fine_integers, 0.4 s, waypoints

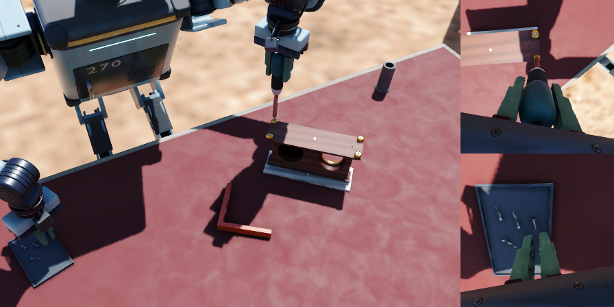R 465 -321 797, 0 0 -100, -45 90 0, 9. L 446 287 1051, 0 1 -100, -86 -50 -1, 34. Base. Camera 1166 -195 1727, -60 30 -74, 44 90 0
46452,-32062,79666,7183,-30546,3,857,44574,28697,105121,-27166,15619,61,3411,0,0,0

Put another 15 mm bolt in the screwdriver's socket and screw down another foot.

46447,-32026,79689,7189,-30544,13,929,44675,28912,105120,-27191,15630,-40,0,11,-13,-2
